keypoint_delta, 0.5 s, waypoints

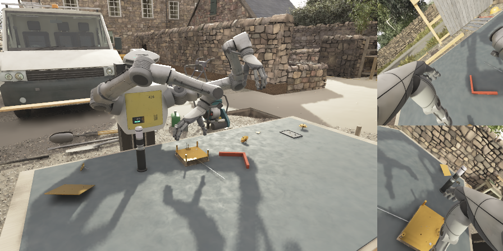R 18 431 1043, 0 100 0, -90 0 -43, 104, tips 8 -20 127, 25 133 120, 7 134 121, -11 135 116. L 310 201 1166, 0 100 0, -46 0 89, 104, tips 9 10 133, 25 -112 135, 6 -113 135, -11 -113 131. Base. Camera 549, 0 33 94, 100 1 0

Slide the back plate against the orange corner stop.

R499537499500501501501500499t498488493i500501501m500500500r500500500 L500500500
